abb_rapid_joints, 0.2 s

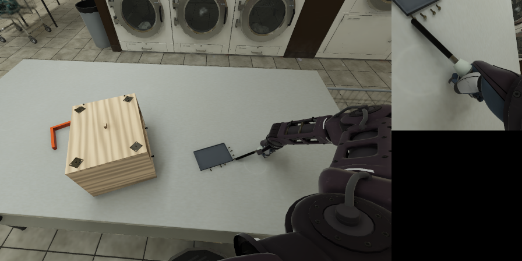R joints 56 71 -109 77 55 -34 43, 346 -493 11, -43 -18 -88, 89 -23 -39, 0, tips 30 53 86, 17 30 60, 5 29 59, -7 25 55, -18 24 54. Torso joints 744. Base. Head -26 51. Camera 119 -37 699, 56 -27 -78, -44 -90 0
MoveAbsJ [56.1,70.7,-108.7,77.1,55.5,-34.1,42.7], vmax, fine, tool0;
g_MoveTo 0.0;
Set_thumb [29.5,53.2,86.2];
Set_index [16.8,30.1,59.6];
Set_middle [4.7,28.9,59.4];
Set_ring [-7.4,25.2,55.3];
Set_little [-17.9,24.3,54.5];
Set_torso [743.9];
Set_base [0.0,0.0,0.0];
Set_head [-25.8,51.4];

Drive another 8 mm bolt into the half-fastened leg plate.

MoveAbsJ [56.3,71.0,-108.6,77.6,55.0,-34.6,43.0], vmax, fine, tool0;
Set_thumb [28.4,55.6,85.2];
Set_index [18.4,39.0,45.6];
Set_middle [4.5,36.7,47.7];
Set_ring [-9.2,36.1,46.1];
Set_little [-18.4,33.3,39.3];
Set_head [-25.7,51.4];
